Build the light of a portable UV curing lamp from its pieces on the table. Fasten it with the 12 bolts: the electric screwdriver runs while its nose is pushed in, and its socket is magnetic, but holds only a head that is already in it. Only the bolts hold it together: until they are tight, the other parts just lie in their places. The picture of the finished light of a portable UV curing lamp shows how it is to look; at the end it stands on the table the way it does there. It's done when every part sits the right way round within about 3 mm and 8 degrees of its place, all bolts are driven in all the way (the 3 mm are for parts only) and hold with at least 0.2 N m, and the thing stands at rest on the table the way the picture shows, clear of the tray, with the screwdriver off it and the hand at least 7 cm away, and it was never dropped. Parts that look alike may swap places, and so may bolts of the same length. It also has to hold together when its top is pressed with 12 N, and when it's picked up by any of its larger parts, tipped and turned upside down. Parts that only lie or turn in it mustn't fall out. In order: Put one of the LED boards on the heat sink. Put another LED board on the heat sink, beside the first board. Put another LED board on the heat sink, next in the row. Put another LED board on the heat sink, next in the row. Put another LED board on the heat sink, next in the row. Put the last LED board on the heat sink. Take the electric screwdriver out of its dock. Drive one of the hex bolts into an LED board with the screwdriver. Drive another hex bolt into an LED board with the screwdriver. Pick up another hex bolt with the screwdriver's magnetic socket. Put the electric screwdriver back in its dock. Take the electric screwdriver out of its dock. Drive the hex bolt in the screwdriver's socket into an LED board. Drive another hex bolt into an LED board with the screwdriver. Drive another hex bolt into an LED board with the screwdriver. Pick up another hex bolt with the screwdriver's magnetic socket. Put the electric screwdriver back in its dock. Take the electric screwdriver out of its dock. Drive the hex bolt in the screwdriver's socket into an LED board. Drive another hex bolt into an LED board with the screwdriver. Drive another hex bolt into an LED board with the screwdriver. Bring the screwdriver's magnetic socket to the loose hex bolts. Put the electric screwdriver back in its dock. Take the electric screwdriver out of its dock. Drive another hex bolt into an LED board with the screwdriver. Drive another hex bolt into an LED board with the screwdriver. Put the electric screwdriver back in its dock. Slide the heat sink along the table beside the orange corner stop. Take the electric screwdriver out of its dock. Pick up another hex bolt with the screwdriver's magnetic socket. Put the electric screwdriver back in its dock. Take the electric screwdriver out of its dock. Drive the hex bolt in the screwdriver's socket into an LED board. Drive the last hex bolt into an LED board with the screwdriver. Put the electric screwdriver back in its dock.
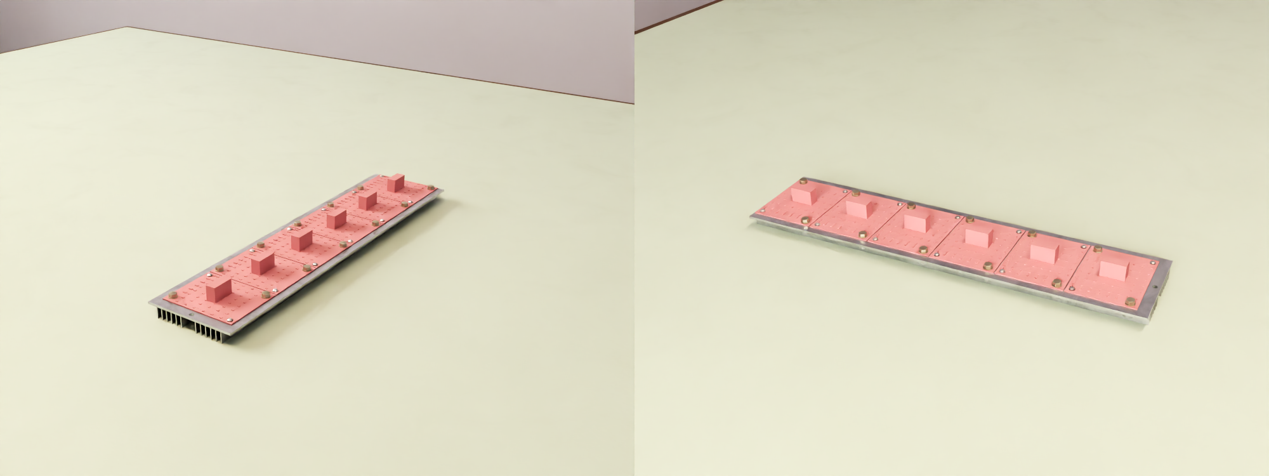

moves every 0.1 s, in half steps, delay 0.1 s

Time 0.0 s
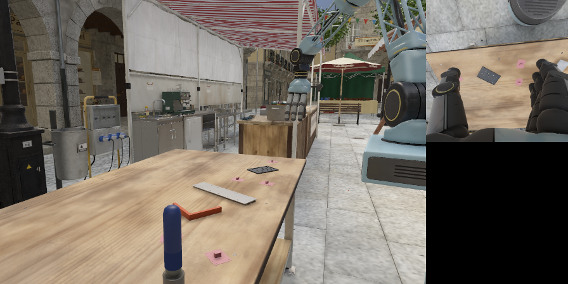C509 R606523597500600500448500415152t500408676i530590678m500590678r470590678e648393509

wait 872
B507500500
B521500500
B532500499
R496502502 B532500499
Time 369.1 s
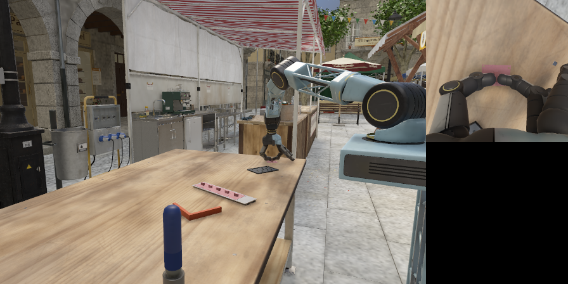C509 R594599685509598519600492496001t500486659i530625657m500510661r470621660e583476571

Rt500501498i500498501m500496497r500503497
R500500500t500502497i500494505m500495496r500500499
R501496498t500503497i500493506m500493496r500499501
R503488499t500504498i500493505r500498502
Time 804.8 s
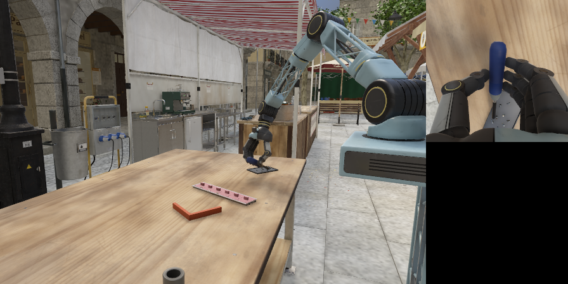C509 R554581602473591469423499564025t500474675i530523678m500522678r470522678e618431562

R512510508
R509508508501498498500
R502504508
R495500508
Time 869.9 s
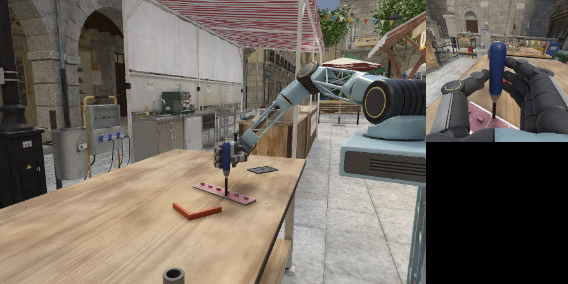C509 R514561527469498405405499531025t500474675i530522678m500522678r470522678e616480583

R500504500
hold
hold
R500506500
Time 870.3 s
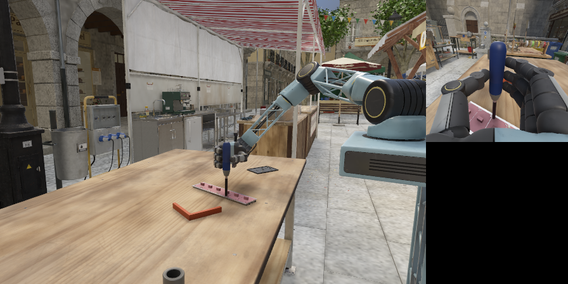C509 R514561527469498405405499531025t500474675i530522678m500522678r470522678e616480583

hold
hold
hold
hold
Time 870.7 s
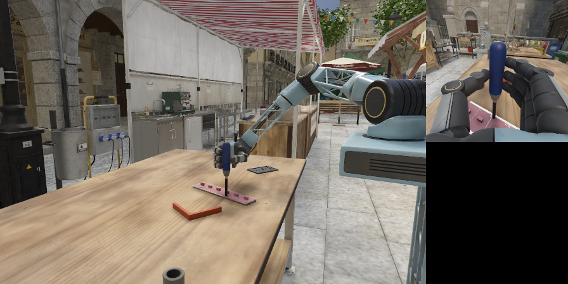C509 R514562527469498405405499531025t500474675i530523678m500522678r470522678e616481583

hold
hold
hold
R500506500
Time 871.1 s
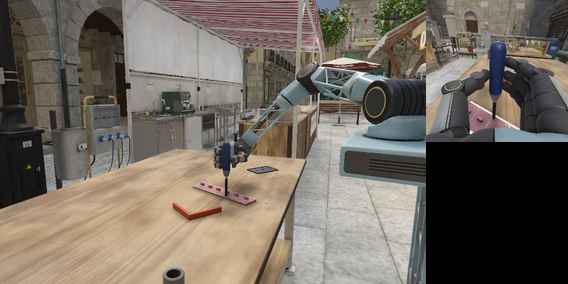C509 R514562527469498405405499531025t500475675i530524679m500523678r470523678e616481583

Rt500522492i500483493m500485495
Rt500523491
Ri500484494
hold
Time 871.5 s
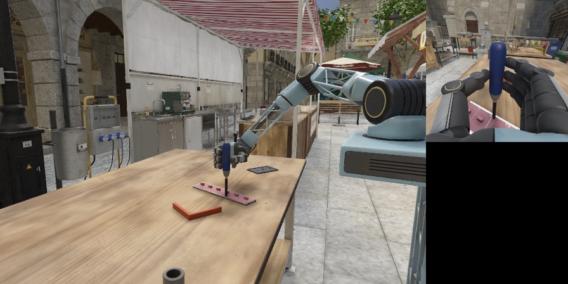C509 R514562527469498405405499531025t500474675i530523678m500523678r470522678e615481583

Rm500487496
hold
R502506501
hold
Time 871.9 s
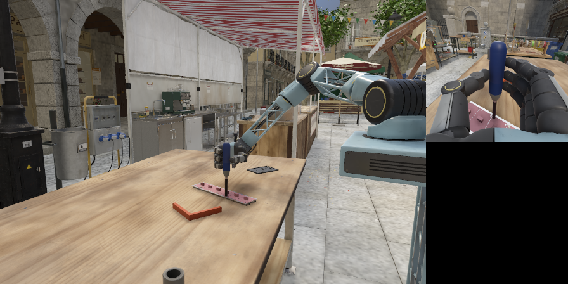C509 R514562527469498405405499531025t500474675i530523678m500523678r470522678e615481583

hold
hold
hold
hold
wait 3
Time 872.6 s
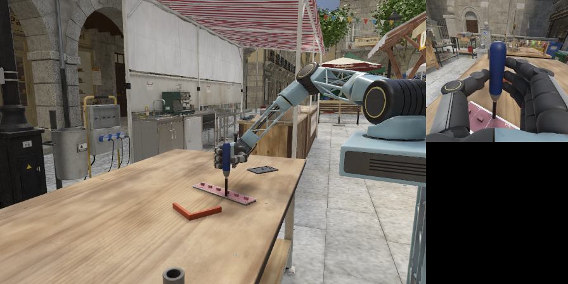C509 R514562527469498405405499531025t500474675i530523678m500523678r470522678e615481583

hold
hold
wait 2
Re523526508
hold
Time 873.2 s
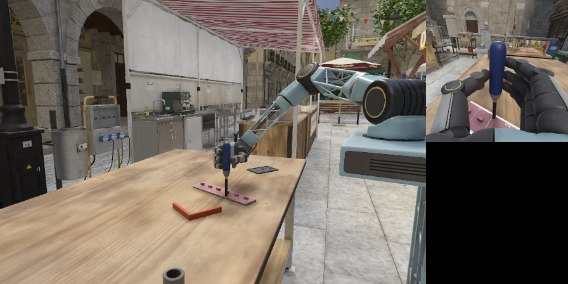C509 R514562527469498405405499531025t500474675i530523678m500523678r470522678e616481583

hold
hold
hold
hold
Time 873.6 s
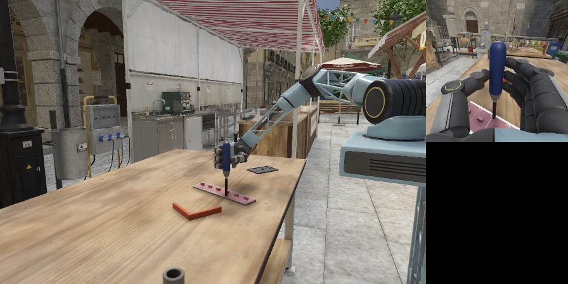C509 R514562527469498405405499531025t500474675i530523678m500523678r470522678e618484584

hold
hold
hold
hold
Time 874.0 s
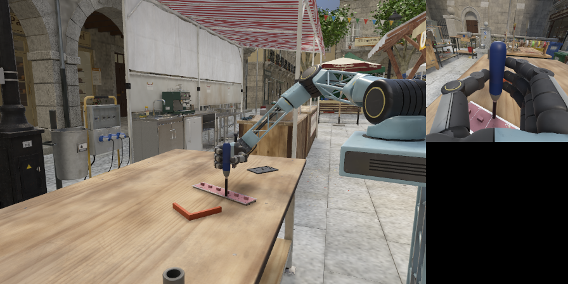C509 R514562527469498405405499531025t500474675i530523678m500523678r470522678e618484584

hold
hold
hold
hold
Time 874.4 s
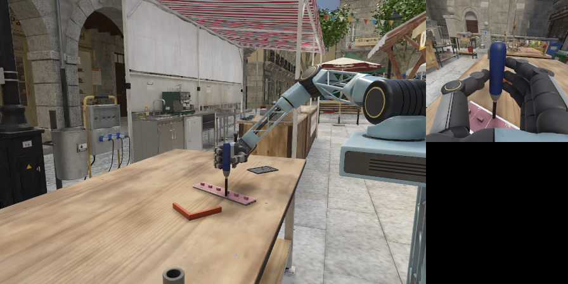C509 R514562527469498405405499531025t500474675i530523678m500523678r470522678e619484584

hold
hold
hold
hold
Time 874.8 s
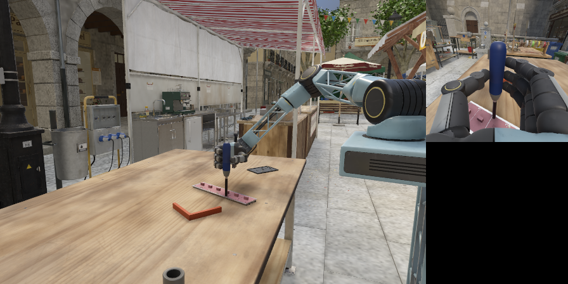C509 R514562527469498405405499531025t500474675i530523678m500523678r470522678e619484584

hold
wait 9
R500502500
R500500500502500501500
R505496496504500505500
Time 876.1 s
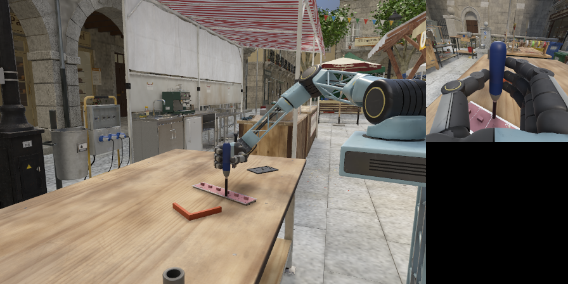C509 R514562527469498405405499531025t500474675i530523678m500523678r470522678e619484584

R513496487508500510500
R523498477518500517500
R531500468525500524500
R536502466527500528500
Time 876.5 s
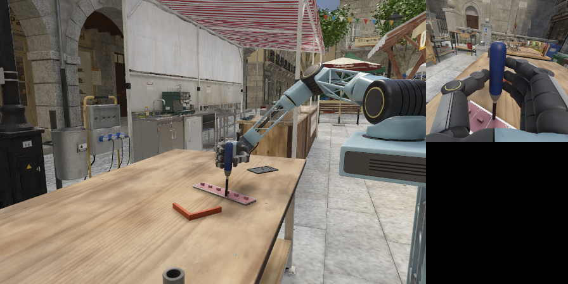C509 R517561524469502405405490530025t500474675i530523678m500523678r470522678e622480584

R535504468526500526500m500487495
R528502475520500520500
R519502482515500514500
R509498489
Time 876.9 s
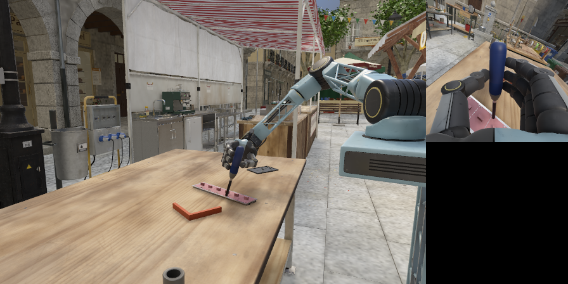C509 R524562518468514406409468527025t500474675i530523678m500522677r470522678e631474583

R503492495503500502500i500485495
R499480490503500502500m500487496
R497472486
R498474489
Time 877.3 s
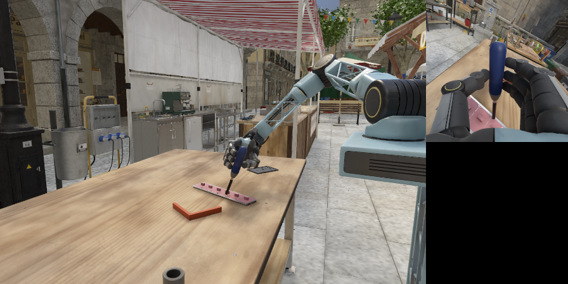C509 R525561515467516407410464525025t500474675i530522678m500522677r470522678e633471583

R500482493
hold
R499496497
hold
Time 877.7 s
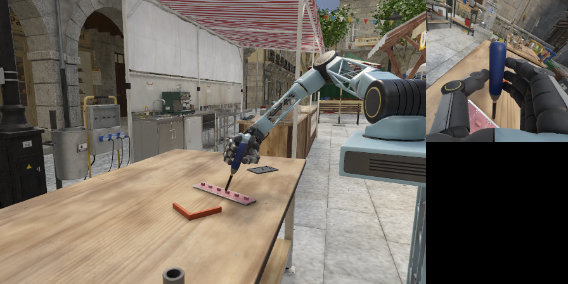C509 R525557514467517407410464525025t500474675i530522678m500522677r470522678e634468582

hold
hold
hold
hold
hold
hold
hold
hold
hold
hold
hold
hold
hold
hold
hold
hold
hold
hold
hold
hold
hold
hold
hold
hold
hold
hold
hold
hold
hold
hold
hold
hold
hold
hold
hold
hold
hold
hold
hold
hold
hold
hold
hold
hold
hold
Rt500525490
hold
hold
hold
hold
hold
hold
hold
hold
hold
hold
hold
hold
hold
hold
hold
hold
hold
hold
hold
hold
hold
hold
hold
hold
hold
hold
hold
hold
hold
hold
hold
hold
hold
Ri500486495
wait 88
R501498503
R504496508503500499500
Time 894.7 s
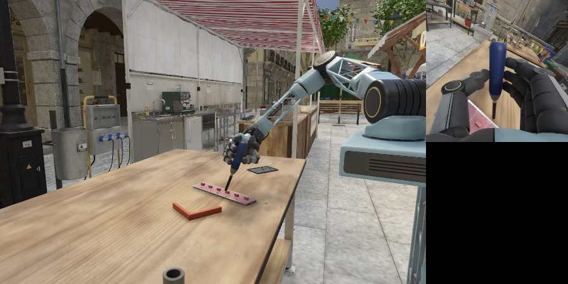C509 R525557513467517407410464525025t500474675i530522678m500522677r470522678e634468582

R511490519504500498500
R518484531508498496500
R526486544515496491500
R533490552522496488500
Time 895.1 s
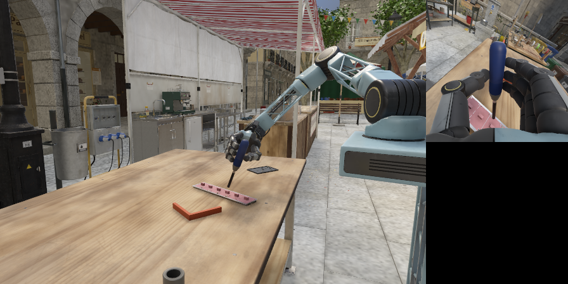C509 R527555519468522408409465523025t500474675i530522678m500522677r470522678e635464580

R537498553528494487500
R537504553530492486500
R535510552533492486500
R538514551536490485500
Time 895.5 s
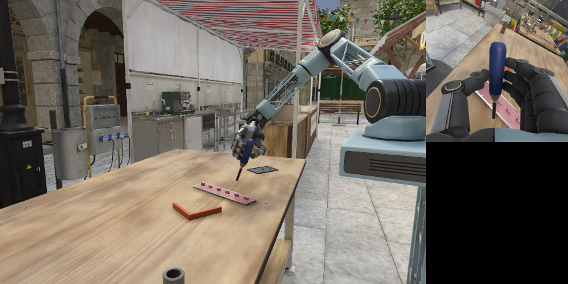C509 R535555530475543413405470513025t500474675i530522678m500522677r470522678e635448573

R542516549537490488500
R543520547537488488500
R549524549535486490500
R554526552534484491500
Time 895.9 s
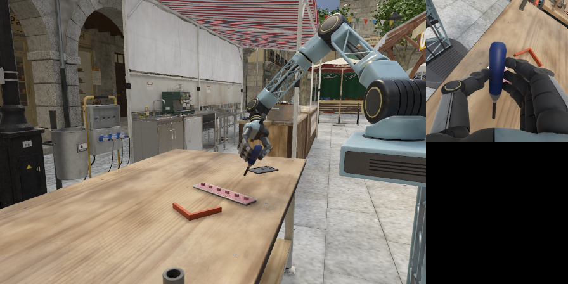C509 R545560541486566426403477498025t500474675i530522678m500522677r470522678e631434565

R565524562529476493500
R573518572523468494500
R576514577519462496500
R579508576517458497500
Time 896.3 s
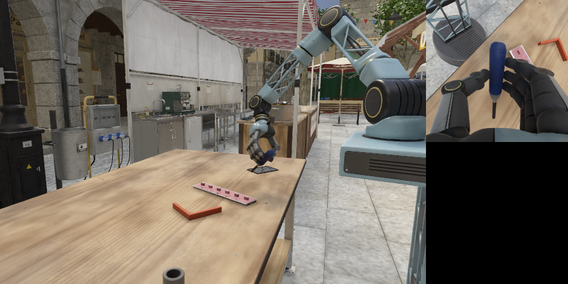C509 R559565555501579439404483476025t500474675i530522678m500522677r470522678e629428560

R581506577515456495500
R579508580513454494500
R578508585512456496500
R577508587513456499500
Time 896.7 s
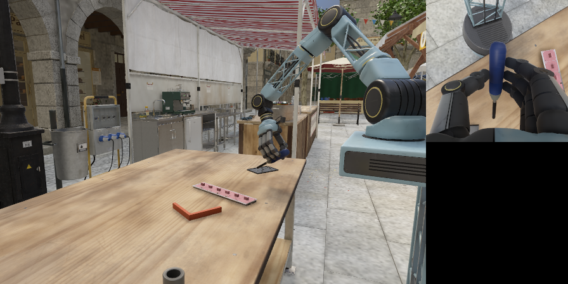C509 R577567573520584450417488446025t500474675i530522678m500522677r470522678e629427560

R577508587514456500500e517504504
R574510587514458500500
R567512592512458500500
R561514593511458502500
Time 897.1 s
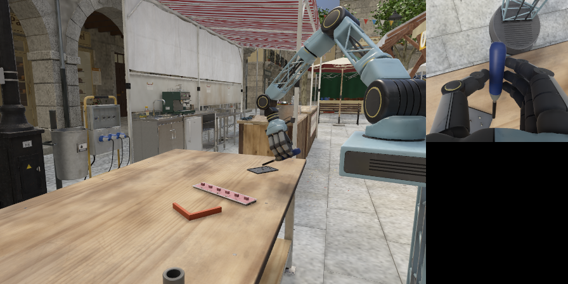C509 R593569592533588466437493423025t500474675i530522678m500522678r470522678e633428561

R557518588511462502500
R554522578511468502500
R541532565508476503500
R531538551508482503500e516528520
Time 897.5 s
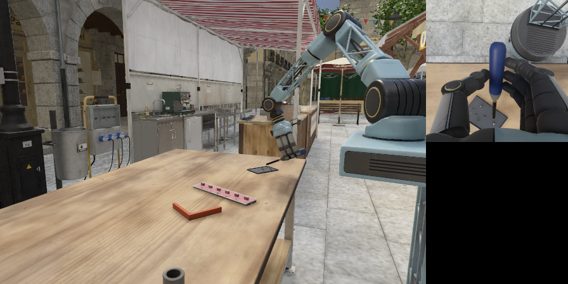C509 R605574610538591480459497409025t500474675i530522678m500522678r470522678e636431563

R521536538506488502500
R511528527503492502500
R505516515i500486496
hold
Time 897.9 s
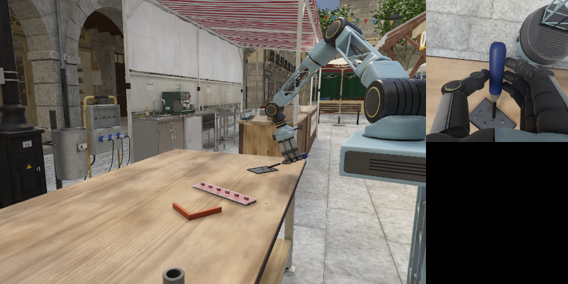C509 R608581618538591485466499406025t500474675i530522678m500522678r470522678e639437567

hold
hold
R500500500i500486495
hold
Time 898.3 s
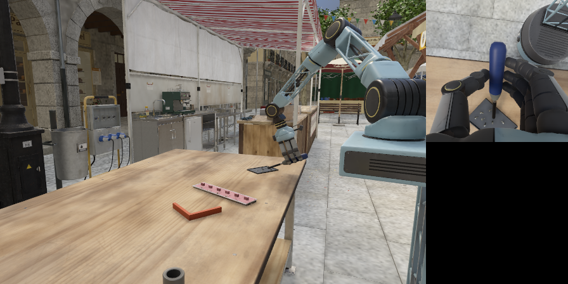C509 R609581618538592486466499406025t500474675i530523678m500522678r470522678e639437567

hold
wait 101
R498498503500498500500
R496498507500496500500
R491500513500494500500
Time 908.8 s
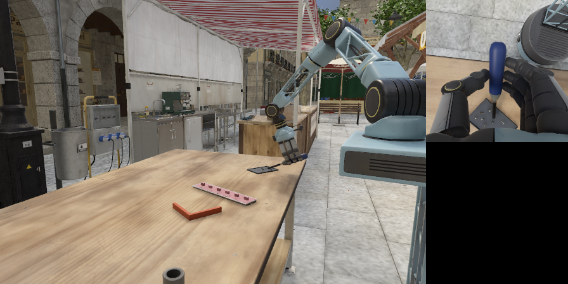C509 R609582619538591486467499406025t500474675i530523678m500522678r470522678e639437568

R488500518502492501500
R487504516502494501500
R489508510
R491508503
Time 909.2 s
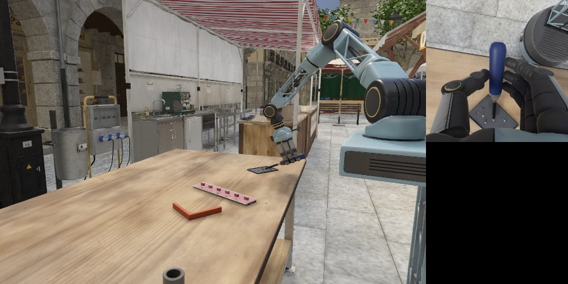C509 R606583622538592488471500404025t500474675i530523678m500522678r470522678e637439569

R490504501
R490500501
R491498503
R491498503
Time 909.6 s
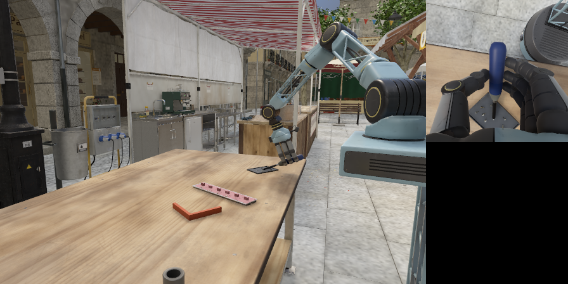C509 R604584622538592488471500404025t500474675i530523678m500522678r470522678e636441570

R486498503
R483500503
R482498505
R485498505
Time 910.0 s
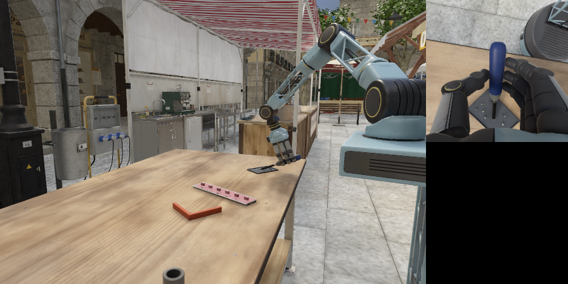C509 R601584623538592488471500404025t500474675i530523678m500522678r470522678e634442570

R485498505
R485498505
R483498503
R483498503
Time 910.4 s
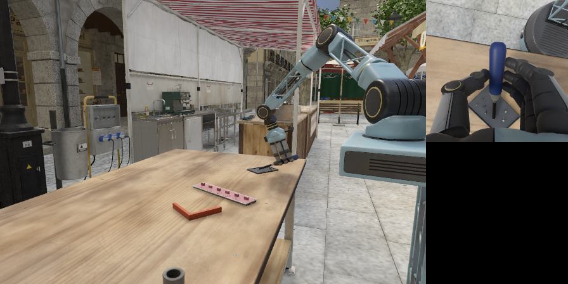C509 R598584624538592488471500404025t500474675i530523678m500522678r470522678e632443571

R484498506
R485498505
R486500503
R485498505
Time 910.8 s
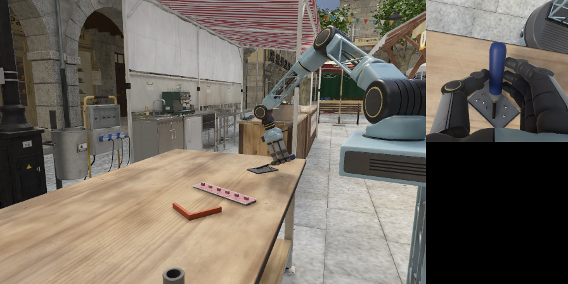C509 R595584625538592488471500404025t500474675i530523678m500522678r470522678e630444571

R484496506
R484496506
R483498503
R487500501e497508505
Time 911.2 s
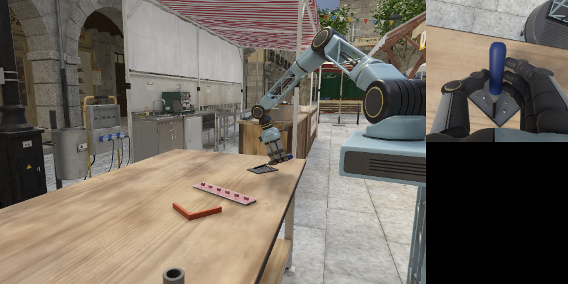C509 R591584626538592488471500404025t500474675i530523678m500522678r470522678e628445572

R489498498
R492498495
R490498493
R491498499500496500500
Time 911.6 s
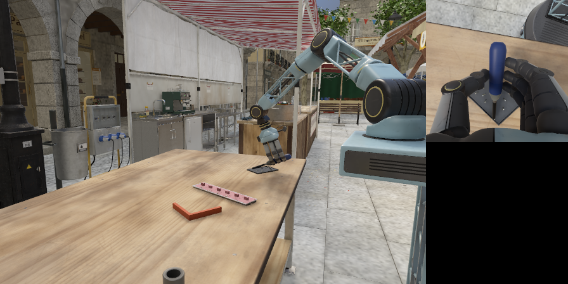C509 R589584626538592488471500404025t500474675i530523678m500522678r470522678e627446572

R495496508500490500500
R498498521500480500500
R501498532500470500500
R501500539500464500500
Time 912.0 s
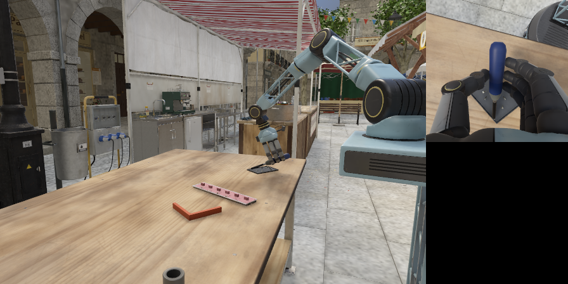C509 R588584629539592492482500402025t500474675i530523678m500522678r470522678e626446572

R497500541500462500500
R494500539500462500500
R492498538501464498500e502508504
R493498529503474499500
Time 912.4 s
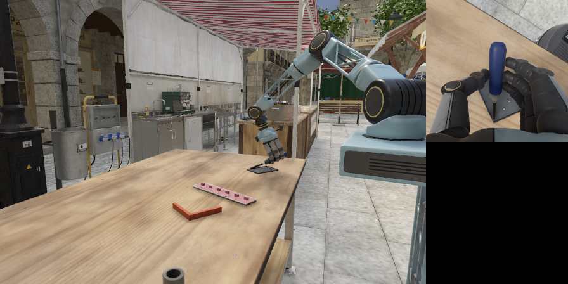C509 R588584638540592503510499400025t500474675i530523678m500522678r470522678e625448573

R495498516502486501500
R495498504
R494500501501498498500
R494500501
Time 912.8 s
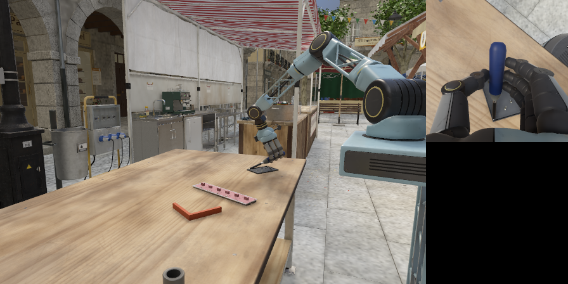C509 R586584641539592507519499402025t500474675i530523678m500522678r470522678e626449574

R494500498
R493502496
R492504497
R489504498
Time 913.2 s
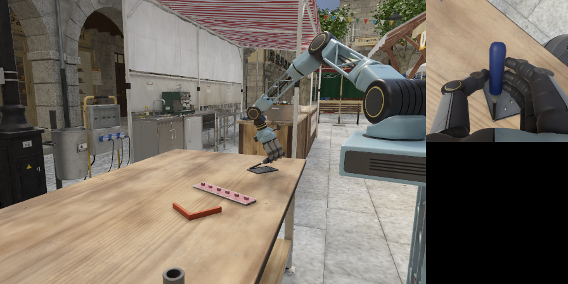C509 R586584641539592507520499402025t500474675i530523678m500522678r470522677e625450574

R489504498
R491504496
R491502496
hold
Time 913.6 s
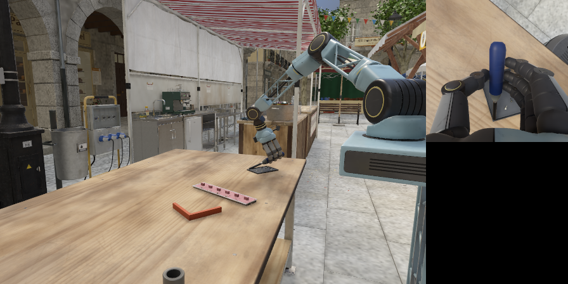C509 R585585641539592507520499402025t500474675i530523678m500523678r470522677e625450574

hold
hold
hold
hold
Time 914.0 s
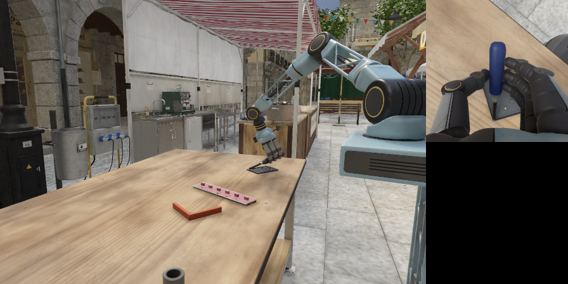C509 R585585641539592507520500402025t500474675i530523678m500523678r470522677e624450574

hold
hold
hold
hold
